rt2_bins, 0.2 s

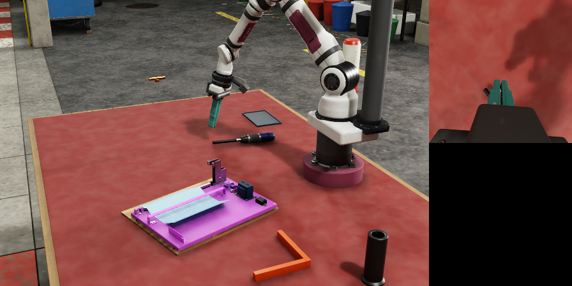R 235 -370 826, 20 -10 -98, -77 -63 -9, 2. Camera 795 1218 1456, -31 -87 -38, -94 34 -2

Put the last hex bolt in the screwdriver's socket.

0 138 137 124 118 133 175 255
